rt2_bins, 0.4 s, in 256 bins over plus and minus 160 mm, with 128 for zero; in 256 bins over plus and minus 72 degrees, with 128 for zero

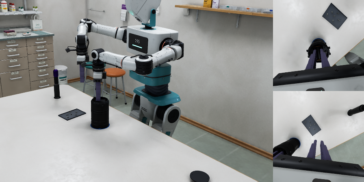R 437 -183 214, 0 0 -100, -51 -86 0, 17. L 447 52 174, 1 0 -100, -51 -86 0, 17. Base. Camera 1179 1447 805, -55 -76 -35, -82 57 4

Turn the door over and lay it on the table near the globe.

0 128 128 128 128 128 128 221 131 126 135 128 128 128 221 128 128 128
